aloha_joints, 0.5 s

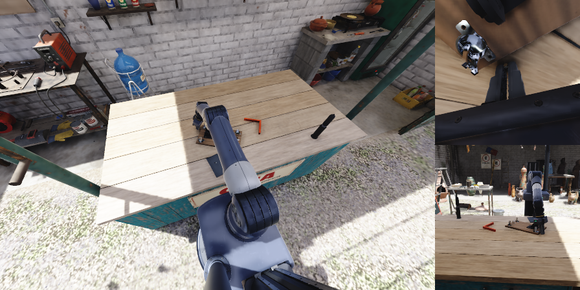R joints 0 91 26 13 53 -53, 753 45 774, 18 18 -97, -72 70 0, 6. Torso joints 590. Base. Camera 10 131 1604, 54 -18 -82, -31 -95 0
[-0.005, 1.587, 0.451, 0.229, 0.927, -0.918, 0.06, 0.590, 0.000, 0.000, 0.000]

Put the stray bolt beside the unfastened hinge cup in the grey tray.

[-0.003, 1.503, 0.554, 0.234, 0.908, -0.931, 0.04, 0.590, 0.000, 0.000, 0.000]
